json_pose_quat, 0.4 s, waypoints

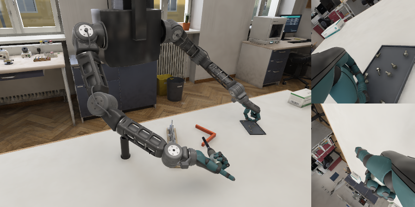R 687 55 180, 40 77 50, 36 37 -86, 0, tips 65 95 80, 21 34 68, 4 31 61, -11 33 67. L 450 599 13, 13 6 -99, -90 -41 -14, 0, tips 18 -41 105, 19 -54 107, 6 -44 63, -10 -42 57. Base. Camera 997 -493 685, -74 49 -46, 55 84 1
{"right": {"position": [0.687, 0.055, 0.180], "rotation": [0.823, -0.493, 0.085, -0.268], "gripper": 0.000, "thumb": [0.065, 0.095, 0.080], "index": [0.021, 0.034, 0.068], "middle": [0.004, 0.031, 0.061], "ring": [-0.011, 0.033, 0.067]}, "left": {"position": [0.450, 0.599, 0.013], "rotation": [0.058, -0.840, 0.538, -0.038], "gripper": 0.000, "thumb": [0.018, -0.041, 0.105], "index": [0.019, -0.054, 0.107], "middle": [0.006, -0.044, 0.063], "ring": [-0.010, -0.042, 0.057]}, "base": [0.000, 0.000, 0.000]}

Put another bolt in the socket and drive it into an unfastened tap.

{"right": {"position": [0.688, 0.056, 0.181], "rotation": [0.823, -0.494, 0.087, -0.267], "thumb": [0.063, 0.096, 0.080], "index": [0.022, 0.036, 0.062], "middle": [0.005, 0.035, 0.057], "ring": [-0.012, 0.035, 0.061]}, "left": {"position": [0.449, 0.599, 0.028], "thumb": [0.018, -0.041, 0.104], "index": [0.019, -0.052, 0.106], "middle": [0.006, -0.044, 0.064], "ring": [-0.010, -0.043, 0.056]}}
